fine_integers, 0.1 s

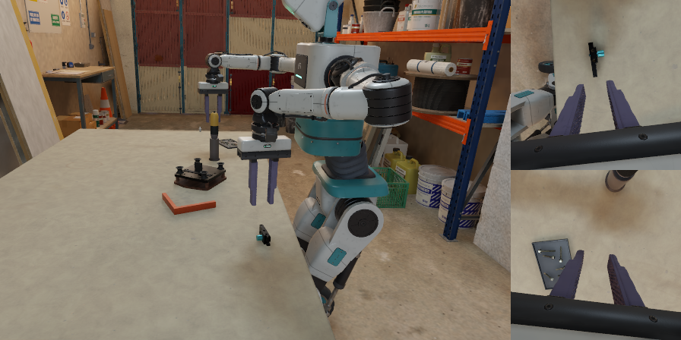R 442 -471 146, 0 0 -100, 97 24 0, 40. L 286 332 98, 0 0 -100, 98 22 0, 36. Base. Camera 381 1245 491, -8 -94 -32, -100 7 4
44162,-47139,14597,19383,24695,25,4024,28578,33236,9824,19672,24481,4,3613,0,0,0

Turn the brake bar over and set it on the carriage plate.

44159,-47134,14604,19383,24694,27,4024,28351,33921,8224,19659,24484,10,3613,5,1,4
